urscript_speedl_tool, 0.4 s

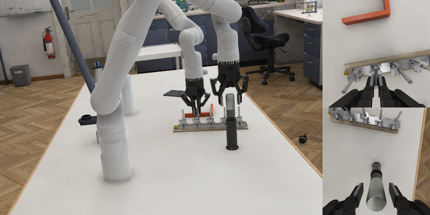R 207 432 1326, 0 100 0, 100 0 4, 56. L 97 534 1542, 0 100 2, 95 1 -30, 8. Camera 623, -3 31 95, 100 10 0

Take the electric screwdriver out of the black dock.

speedl(in_tool([-0.002, 0.000, 0.022, 0.01, 0.00, 0.00]), a=5) # right
rq_move(207) # right
speedl(in_tool([-0.001, 0.000, 0.002, 0.00, 0.00, 0.00]), a=5) # left
rq_move(255) # left
